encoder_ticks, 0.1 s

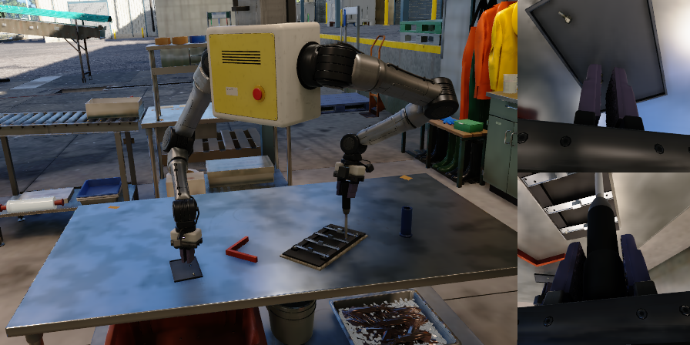R joints 72 27 -125 114 71 -59 94, 283 -104 215, -26 0 -96, -1 -100 0, 34. L joints -5 41 -117 98 -24 -61 -31, -175 233 41, -5 -2 -100, -44 90 0, 10. Torso joints 582. Base. Camera -1060 -1007 819, 68 67 -31, 69 -72 -5
2866,2352,630,3347,2857,1380,3116,34,1992,2519,711,3158,1780,1352,1698,10,582,0,0,2048

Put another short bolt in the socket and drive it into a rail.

2859,2351,628,3343,2849,1383,3117,0,1992,2519,712,3158,1780,1352,1698,10,582,0,0,2048
